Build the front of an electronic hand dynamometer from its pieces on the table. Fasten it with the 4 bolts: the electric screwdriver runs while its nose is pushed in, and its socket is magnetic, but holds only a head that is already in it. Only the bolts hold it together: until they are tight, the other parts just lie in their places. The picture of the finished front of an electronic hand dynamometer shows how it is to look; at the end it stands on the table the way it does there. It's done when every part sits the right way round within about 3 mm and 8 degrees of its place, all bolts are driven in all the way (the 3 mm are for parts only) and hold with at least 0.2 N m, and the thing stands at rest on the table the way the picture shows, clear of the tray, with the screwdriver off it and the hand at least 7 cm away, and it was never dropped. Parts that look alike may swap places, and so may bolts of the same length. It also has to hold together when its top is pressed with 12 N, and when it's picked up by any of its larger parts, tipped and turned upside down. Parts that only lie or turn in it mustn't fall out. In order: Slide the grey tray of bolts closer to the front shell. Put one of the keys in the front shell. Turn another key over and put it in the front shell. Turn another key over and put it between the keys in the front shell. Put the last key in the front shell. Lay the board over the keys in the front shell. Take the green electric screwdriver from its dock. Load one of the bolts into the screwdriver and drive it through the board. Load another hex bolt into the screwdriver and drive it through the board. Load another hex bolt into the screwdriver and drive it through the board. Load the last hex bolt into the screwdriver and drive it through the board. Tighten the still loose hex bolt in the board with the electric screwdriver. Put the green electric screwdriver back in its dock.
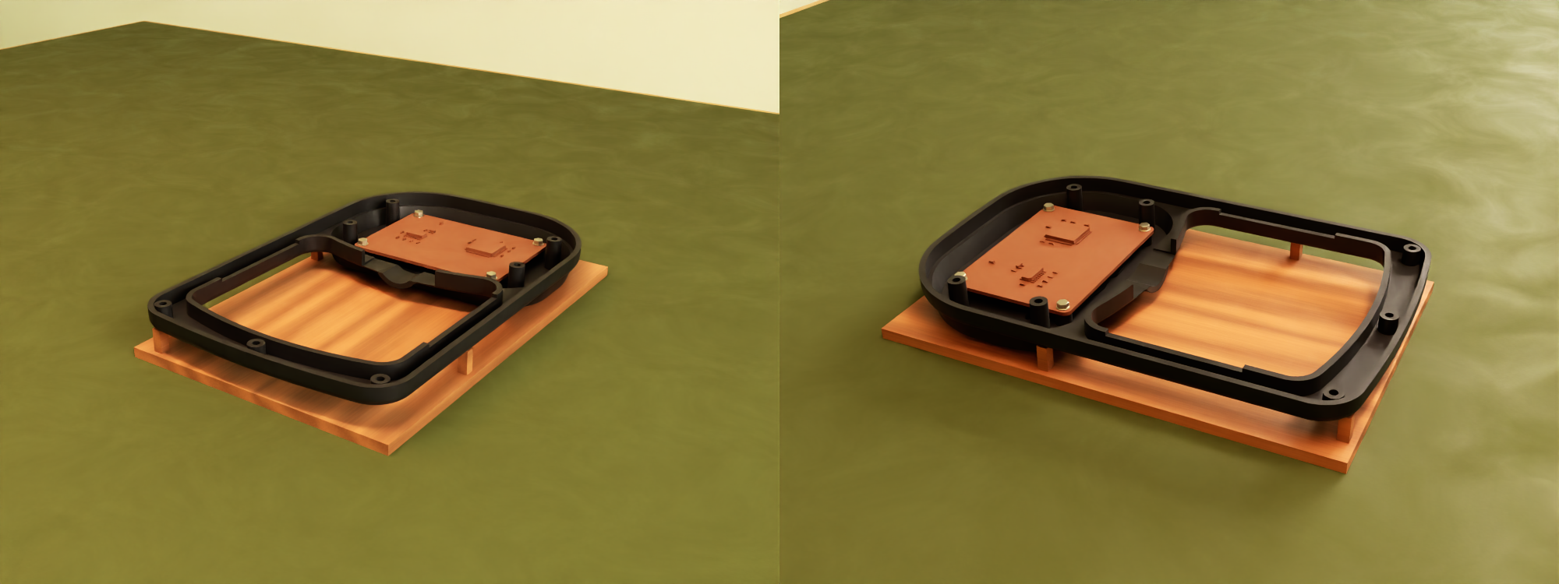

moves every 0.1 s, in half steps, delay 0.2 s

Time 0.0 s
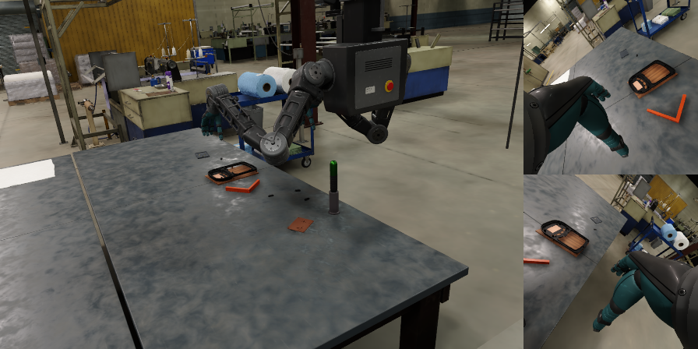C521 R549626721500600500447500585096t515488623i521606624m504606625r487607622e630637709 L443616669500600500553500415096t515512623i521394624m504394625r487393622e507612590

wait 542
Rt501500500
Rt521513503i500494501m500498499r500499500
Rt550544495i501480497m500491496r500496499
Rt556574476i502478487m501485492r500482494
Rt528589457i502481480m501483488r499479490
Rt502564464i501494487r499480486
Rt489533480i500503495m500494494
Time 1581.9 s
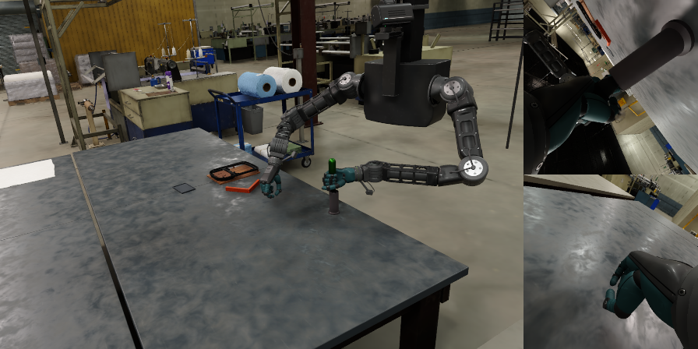C521 R504679630513598488432500427002t518535606i519559608m506544574r490541565e534623742 L554661612425503434566496425000t535435603i520461566m506462566r490464560e689648591

L504498498
L504498500
L504498502
L502498506
L500500506
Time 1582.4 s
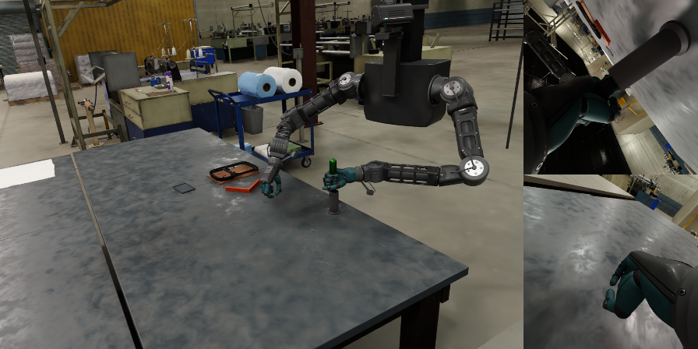C521 R504679630513598488432500427002t518535606i519559608m506544574r490541565e534623742 L555661612425503434566496425000t535435603i520461566m506462565r490464559e689647590

L496500506m499490495
L494500504
L492502504
L490500502
L490500500
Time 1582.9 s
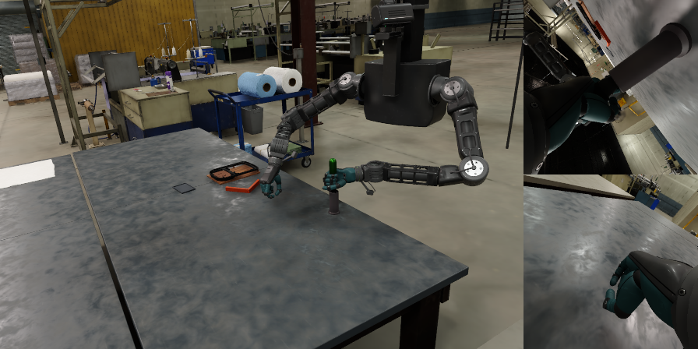C521 R504678629513598488432500427002t518535606i519559608m506544574r490541565e534623742 L555661612425503434566495425000t535435603i520461566m505462565r490464559e689648591

L492500496m500491494
L494498494
L498498494
L500498492
L502498494
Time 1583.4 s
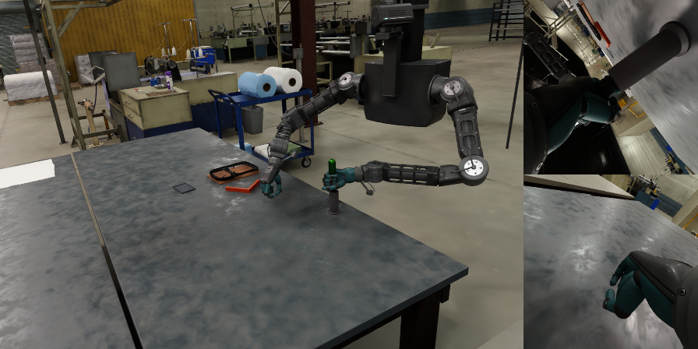C521 R504679630513598488432500427002t518535606i519559608m506544574r490541565e534623742 L554662612424504435565495424000t535435603i520461565m505462565r490464559e689647590

L504498498i501491493m500490495
L504500502
L504500506
L500502508
L498502508
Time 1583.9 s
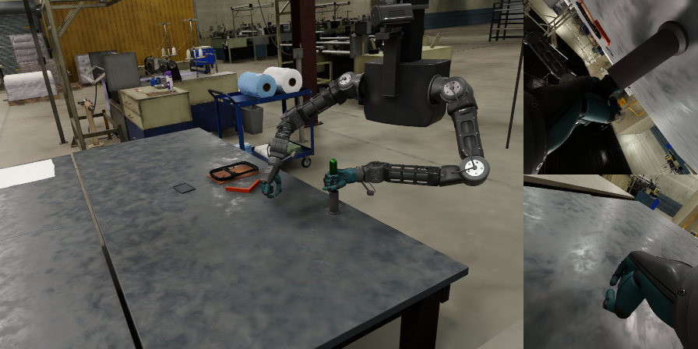C521 R504678630513598488432500427002t518535606i519559608m506544574r490541565e534623742 L555662611425503434566496425000t535435602i520461566m505462565r490464559e690648591

L494502504
L494502502
L494502500
L496500498
hold
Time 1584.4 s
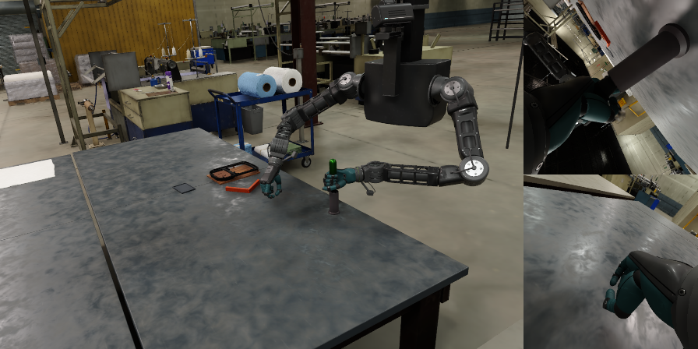C521 R504679629513598488432500427002t518535606i519559608m506544574r490541565e534623742 L555662612425503434566495425000t535435602i520461566m505462565r490464559e689648591

hold
hold
hold
Le535566610
hold
hold
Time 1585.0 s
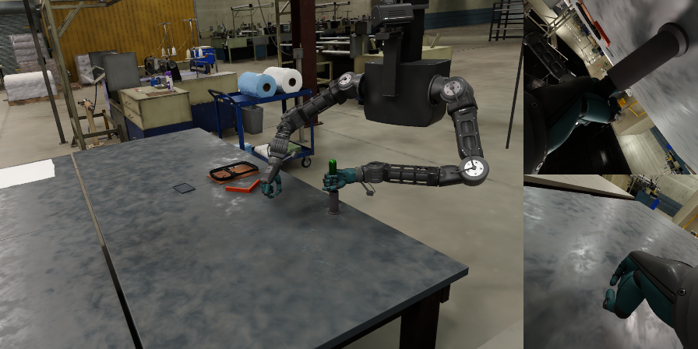C521 R504679630513598488432500427002t518535606i519559608m506544574r490541565e534623742 L555662612425503434566495425000t535435602i520461566m505462565r490464559e689648591

hold
hold
L498502502
L498504502r500492493
L498504502
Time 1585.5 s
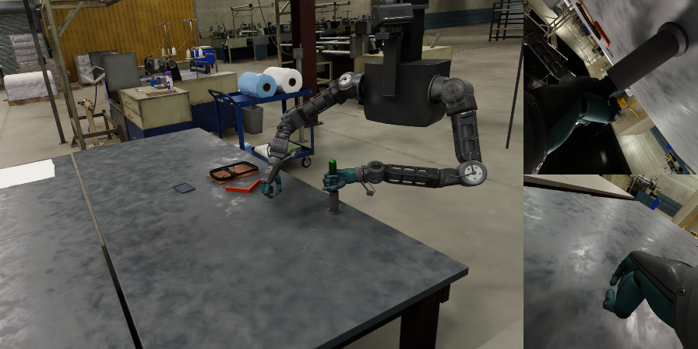C521 R504679629513598488432500427002t518535606i519559608m506544574r490541565e534623742 L555662612425503434566495425000t535435602i520461566m505462565r490464559e694656604

L498498502
hold
hold
hold
Lr499492494
hold
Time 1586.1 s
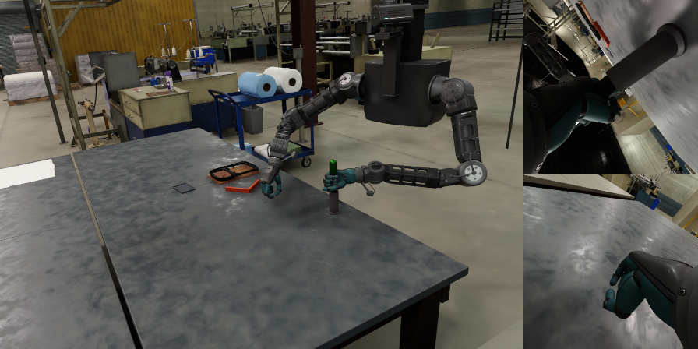C521 R504679630513598488432500427002t518535606i519559608m506544574r490541565e534623742 L555662612425503434566495425000t535435602i520461566m505462565r491464559e694656604

Lm500490495
Li501492492
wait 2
L496500502
Lr499492494
L496502502
hold
L494500502
L494498500
L496498498
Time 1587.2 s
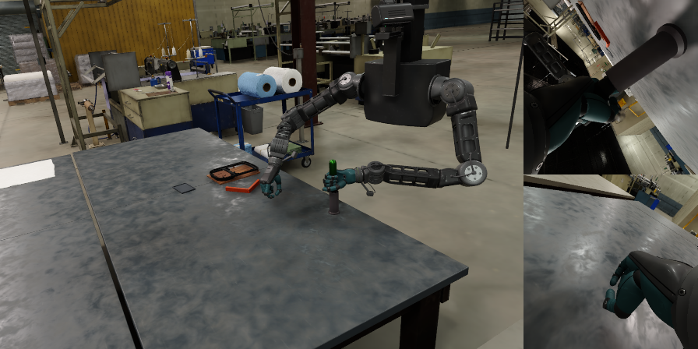C521 R504679629513598488432500427002t518535606i519559608m506544574r490541565e534623742 L555662612425503434565495425000t535435602i520461565m506462565r490464559e694656604

L498498496
L500498496
L502498498
L504498502
L506498506
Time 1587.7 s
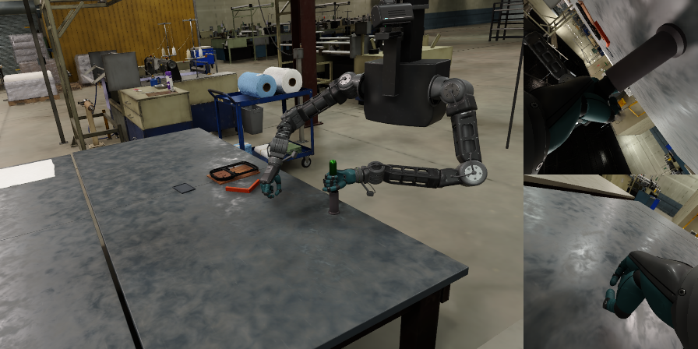C521 R504679630513598488432500427002t518535606i519559608m506544574r490541565e534623742 L555662611425503434566496425000t535435602i520461565m506462565r490464559e694656604

L502500510
L498502510
L493502512
L489504512
L486502507r499492494
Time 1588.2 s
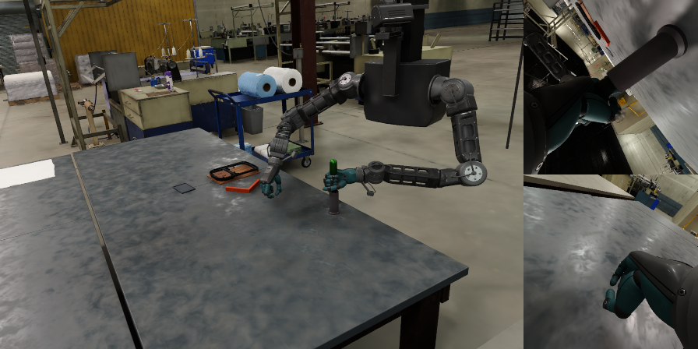C521 R504678629513598488432500427002t518535606i519559608m506544574r490541565e534623742 L555662612425502434566495425000t535435602i520461566m506462565r490464559e695657606

L486502503
L488500495
L492498492
L498498492
L502496490
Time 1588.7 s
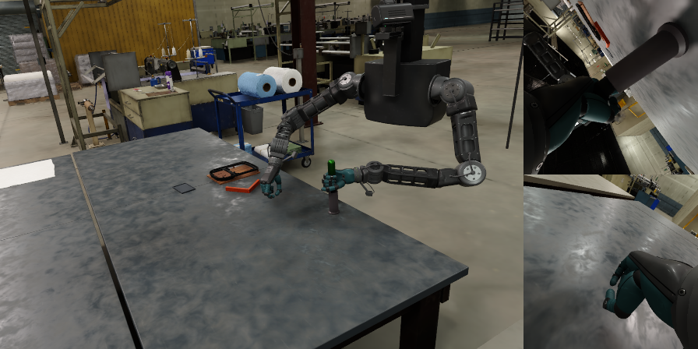C521 R504679629513598488432500427002t518535606i519559608m506544574r490541565e534623742 L554662612424504435565495424000t535435603i520461565m505462565r490464559e693656604

L504496492i501491493
L506498494
L508500500m500491494
L508500506
L504502510
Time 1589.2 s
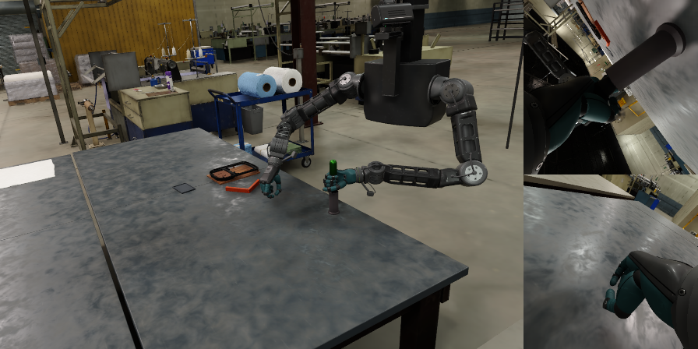C521 R504678630513598488432500427002t518535606i519559608m506544574r490541565e534623742 L555662611425503434566496425000t535435602i520461566m506462566r490464559e695656604

L497502512
L494502510
L492502508
L494502504
L496502500
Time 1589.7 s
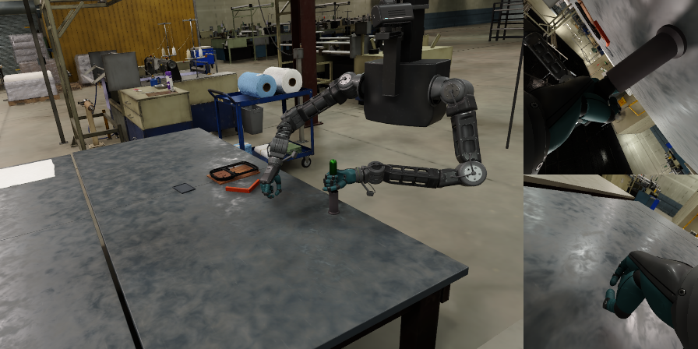C521 R504678629513598488432500427002t518535606i519559608m506544574r490541565e534623742 L555662612425502434566495425000t535435602i520461566m506462565r490464559e695657606

hold
hold
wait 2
Le508522550
hold
hold
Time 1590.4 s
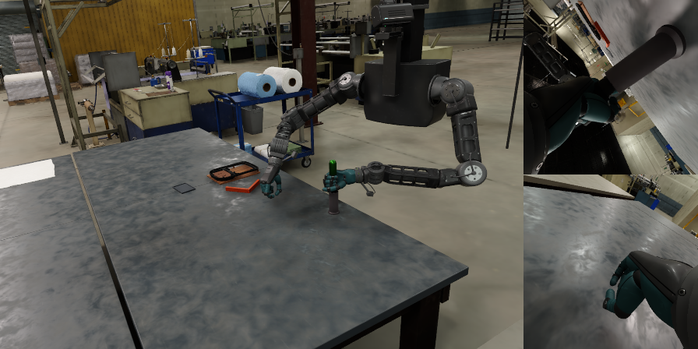C521 R504679630513598488432500427002t518535606i519559608m506544574r490541565e534623742 L555663612425503434566495425000t535435602i520461566m506462565r490464559e694656605

Li501492492
hold
hold
L498500502i500492492
hold
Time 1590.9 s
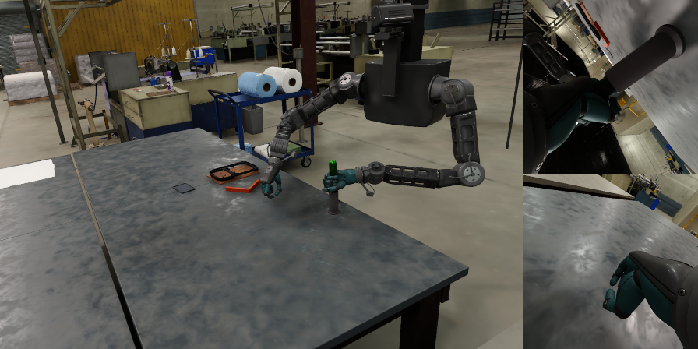C521 R504678630513598488432500427002t518535606i519559608m506544574r490541565e534623742 L555663612425503434566495425000t535435602i520461566m506462565r490464559e695659611

L498502502
Lm499490495
L498504502
Li501492492m500491495
L498504502
hold
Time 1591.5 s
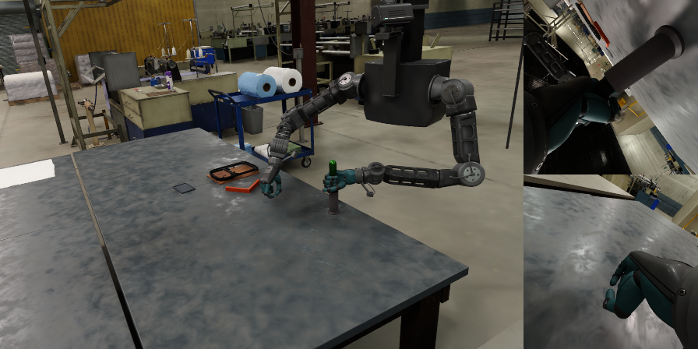C521 R504679630513598488432500427002t518535606i519559608m506544574r490541565e534623742 L555663612425503434566496425000t535435602i520461566m505462565r490464559e695659611

L498498502500500500500
hold
Lr500492494
hold
hold
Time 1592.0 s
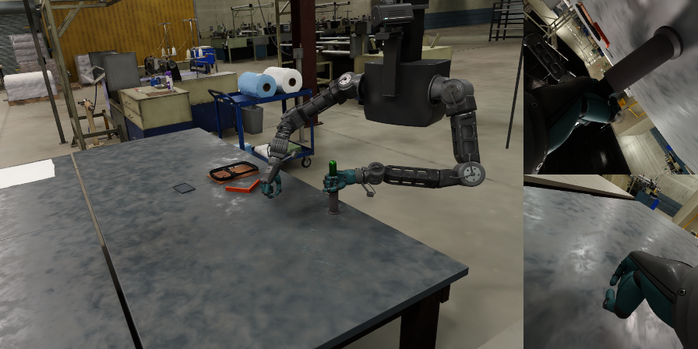C521 R504679630513598488432500427002t518535606i519559608m506544574r490541565e534623742 L555663612424503435565495424000t535435602i520461566m505462565r490464559e695659610

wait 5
L498500502t499500500i500499500m500498499r499499500
Lt499509508i500504516m500501505r500500502
Lt497530521i501492545m500492533r499501520
L498500500500498500500t486559522i502459558m499466553r498478551
Lt482562511i502437541m498434549r496446557
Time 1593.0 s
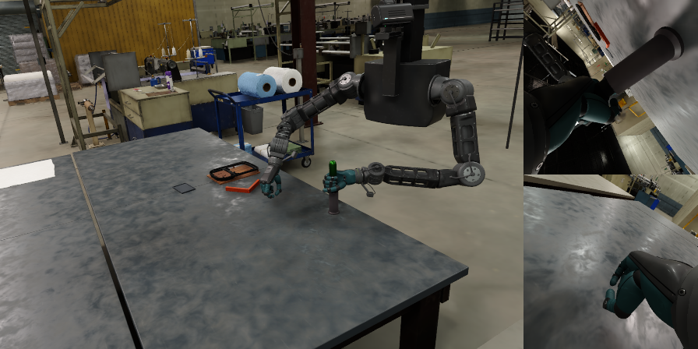C521 R504679630513598488432500427002t518535606i519559608m506544574r490541565e534623742 L555663612424503435565495424000t535441608i520464575m506463570r490466563e695659611

Lt486540501i500449513m499442525r498436537
Lt492522496i499473498m500472505r499455510
Lt496510497i499490498m500488499r501481499
Li500493498r500488498
hold
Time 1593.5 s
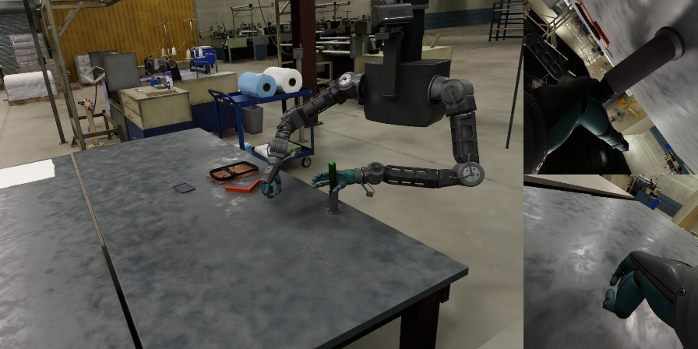C521 R504678630513598488432500427002t518535606i519559608m506544574r490541565e534623742 L555663612425503434566495425094t517509624i521400626m504400626r487402623e695659611

hold
hold
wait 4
L508500506500500502500
L523500519
L539502532
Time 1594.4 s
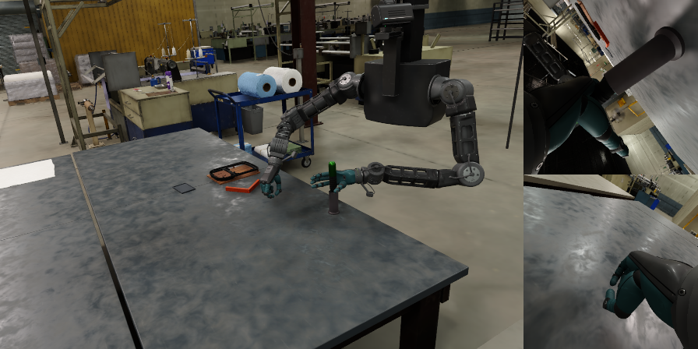C521 R504678630513598488432500427002t518535606i519559608m506544574r490541565e534623742 L555663612425503434566495425096t515513623i521396625m504394625r487393622e695659611

L548502540
L552500542
L552498544
L552494546
L554486547
